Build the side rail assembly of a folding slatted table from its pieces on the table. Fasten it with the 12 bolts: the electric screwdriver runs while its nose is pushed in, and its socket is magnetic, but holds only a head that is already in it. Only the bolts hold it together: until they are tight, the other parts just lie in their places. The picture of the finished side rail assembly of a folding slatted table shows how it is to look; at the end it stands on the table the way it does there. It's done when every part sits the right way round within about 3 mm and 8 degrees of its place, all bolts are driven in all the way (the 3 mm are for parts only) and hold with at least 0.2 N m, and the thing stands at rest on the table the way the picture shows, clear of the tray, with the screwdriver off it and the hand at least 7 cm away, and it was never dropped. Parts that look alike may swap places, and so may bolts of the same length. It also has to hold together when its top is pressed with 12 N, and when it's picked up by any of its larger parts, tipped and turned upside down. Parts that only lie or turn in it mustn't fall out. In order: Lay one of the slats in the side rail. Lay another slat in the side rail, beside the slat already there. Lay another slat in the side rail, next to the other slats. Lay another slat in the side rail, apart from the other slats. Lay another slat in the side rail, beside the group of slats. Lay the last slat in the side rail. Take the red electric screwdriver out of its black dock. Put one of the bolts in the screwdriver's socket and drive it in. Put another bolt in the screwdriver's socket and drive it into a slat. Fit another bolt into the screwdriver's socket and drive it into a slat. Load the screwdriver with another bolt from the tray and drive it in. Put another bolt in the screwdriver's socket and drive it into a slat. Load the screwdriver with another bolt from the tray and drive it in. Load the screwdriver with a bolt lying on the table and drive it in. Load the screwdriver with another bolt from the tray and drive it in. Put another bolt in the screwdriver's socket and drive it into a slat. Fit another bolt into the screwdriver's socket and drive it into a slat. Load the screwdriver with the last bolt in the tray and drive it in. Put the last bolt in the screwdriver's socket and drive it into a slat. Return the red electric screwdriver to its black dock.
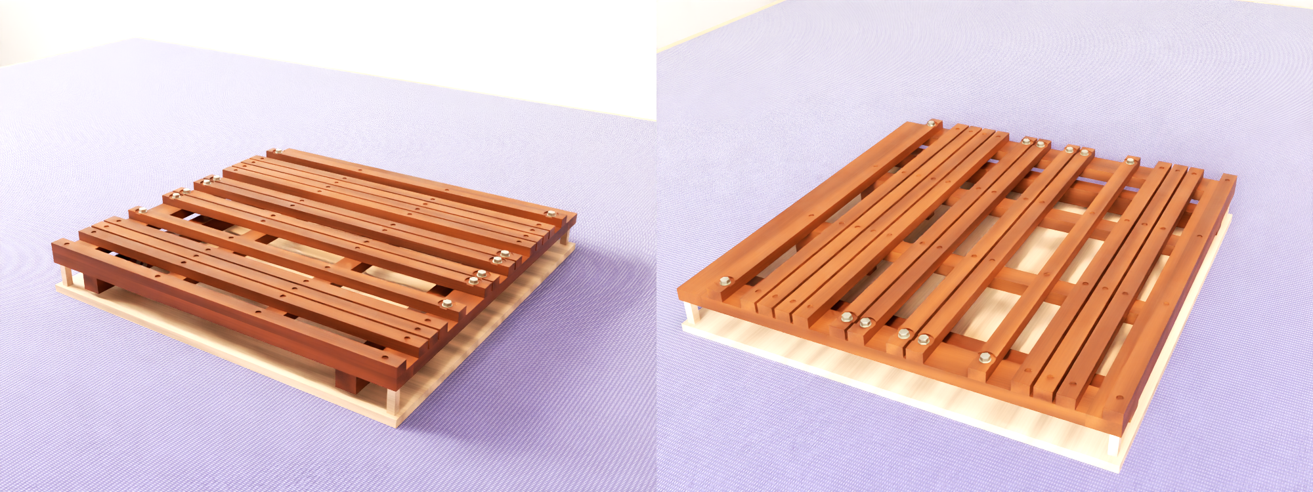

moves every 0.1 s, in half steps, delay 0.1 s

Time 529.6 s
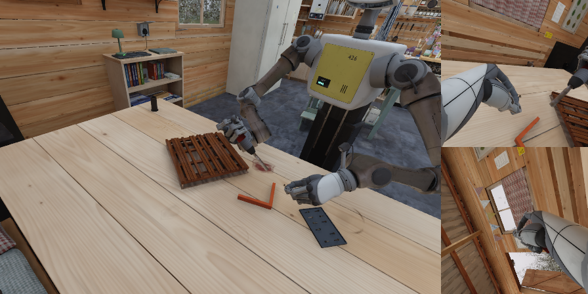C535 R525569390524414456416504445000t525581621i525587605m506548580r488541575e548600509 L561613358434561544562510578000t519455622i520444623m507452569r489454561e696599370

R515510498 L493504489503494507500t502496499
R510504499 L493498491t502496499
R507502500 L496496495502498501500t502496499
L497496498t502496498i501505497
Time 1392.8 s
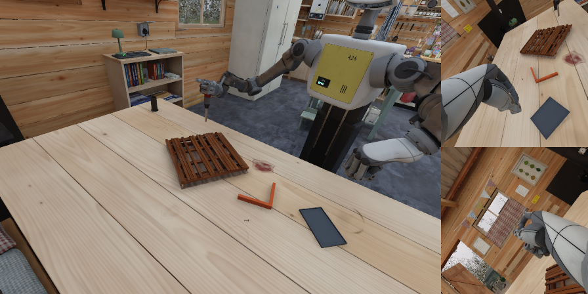C535 R499574471528479406405478477000t525584619i526583597m506536562r488532559e564605589 L602589347500600501599500489000t519454622i520444623m507453575r489455566e714541352

R501490503 L517494480497500501500
hold
L502498501
R502498501502500501500
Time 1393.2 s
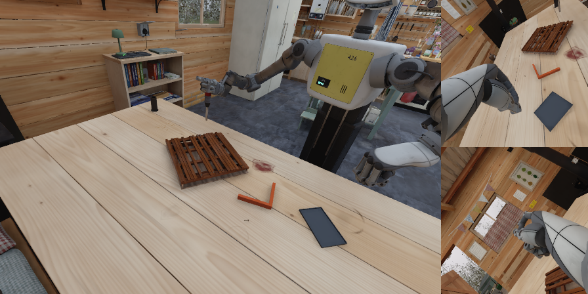C535 R499573471524479405404478480000t525584619i526583597m506536562r488532559e563602592 L604588344499600500599501489000t519454622i520444623m507453575r489455566e716539353

hold
hold
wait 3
B503501500
B512504500
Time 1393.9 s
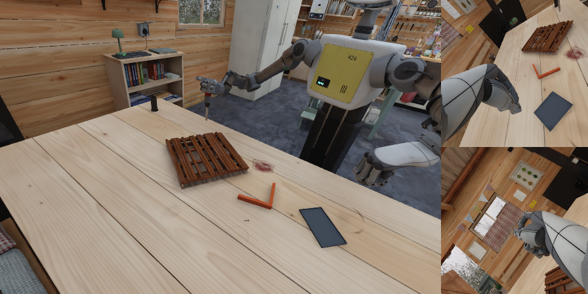C535 R499573471524479405405478480000t525584619i526583597m506536562r488532559e563602592 L604588344500600500599500489000t519454622i520444623m507453575r489455566e716539353

B525509501
B536514501
B545517501
B551518501
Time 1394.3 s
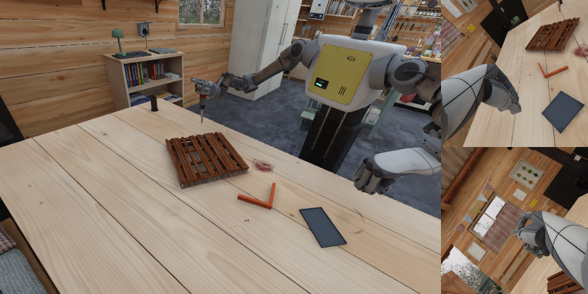C535 R491573461524479405405478480000t525584619i526583597m506536562r488532559e557602583 L597588334499600500599500489000t519454622i520444623m507453575r489455566e710539345

B553519501
B550518501
L504496505500500500500 B544516501
B535513501
